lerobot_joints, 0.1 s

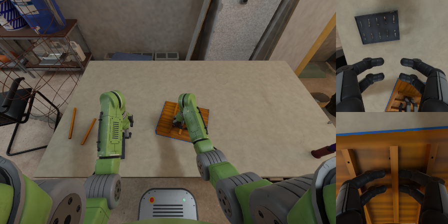R joints -13 14 14 68 139 119 79, 530 -95 768, -1 0 -100, 28 96 0, 25, tips 18 -20 131, 18 21 131, -18 20 131, -18 -21 130. L joints 3 -29 72 66 126 140 -57, 442 216 882, 0 0 -100, 100 0 0, 31, tips 18 24 131, 18 -23 130, -18 -24 130, -18 24 131. Torso joints 728. Base. Head 0 56. Camera 104 1 1563, 56 0 -83, 0 -100 0
{"right_j1.pos": -12.9, "right_j2.pos": 14.4, "right_j3.pos": 13.9, "right_j4.pos": 68.5, "right_j5.pos": 139.4, "right_j6.pos": 119.3, "right_j7.pos": 78.7, "right_grip.pos": 20, "right_thumb_x.pos": 18.4, "right_thumb_y.pos": -20.3, "right_thumb_z.pos": 130.8, "right_index_x.pos": 18.4, "right_index_y.pos": 20.8, "right_index_z.pos": 130.7, "right_middle_x.pos": -18.4, "right_middle_y.pos": 20.5, "right_middle_z.pos": 131.1, "right_ring_x.pos": -18.4, "right_ring_y.pos": -20.5, "right_ring_z.pos": 130.2, "left_j1.pos": 2.9, "left_j2.pos": -28.9, "left_j3.pos": 71.8, "left_j4.pos": 66.0, "left_j5.pos": 126.1, "left_j6.pos": 140.0, "left_j7.pos": -57.0, "left_grip.pos": 25, "left_thumb_x.pos": 18.4, "left_thumb_y.pos": 23.8, "left_thumb_z.pos": 130.7, "left_index_x.pos": 18.4, "left_index_y.pos": -23.5, "left_index_z.pos": 130.1, "left_middle_x.pos": -18.4, "left_middle_y.pos": -23.9, "left_middle_z.pos": 130.1, "left_ring_x.pos": -18.4, "left_ring_y.pos": 23.6, "left_ring_z.pos": 130.5, "t1.pos": 728.5, "forward.pos": 0.0, "left.pos": 0.0, "turn_left.pos": 0.0, "pan.pos": 0.0, "tilt.pos": 56.0}

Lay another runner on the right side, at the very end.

{"right_j1.pos": -13.0, "right_j2.pos": 14.2, "right_j3.pos": 14.4, "right_j4.pos": 68.7, "right_j5.pos": 138.9, "right_j6.pos": 120.2, "right_j7.pos": 78.4, "right_grip.pos": 25, "right_thumb_x.pos": 18.4, "right_thumb_y.pos": -23.5, "right_thumb_z.pos": 130.7, "right_index_x.pos": 18.4, "right_index_y.pos": 24.3, "right_index_z.pos": 130.7, "right_middle_x.pos": -18.4, "right_middle_y.pos": 24.5, "right_middle_z.pos": 130.2, "right_ring_x.pos": -18.4, "right_ring_y.pos": -23.9, "right_ring_z.pos": 131.0, "left_j1.pos": 2.9, "left_j2.pos": -28.9, "left_j3.pos": 71.8, "left_j4.pos": 66.0, "left_j5.pos": 126.1, "left_j6.pos": 140.0, "left_j7.pos": -57.0, "left_grip.pos": 25, "left_thumb_x.pos": 18.4, "left_thumb_y.pos": 23.8, "left_thumb_z.pos": 130.7, "left_index_x.pos": 18.4, "left_index_y.pos": -23.1, "left_index_z.pos": 129.9, "left_middle_x.pos": -18.4, "left_middle_y.pos": -23.9, "left_middle_z.pos": 130.1, "left_ring_x.pos": -18.4, "left_ring_y.pos": 23.3, "left_ring_z.pos": 130.5, "t1.pos": 728.4, "forward.pos": 0.0, "left.pos": 0.1, "turn_left.pos": 0.0, "pan.pos": 0.0, "tilt.pos": 56.0}
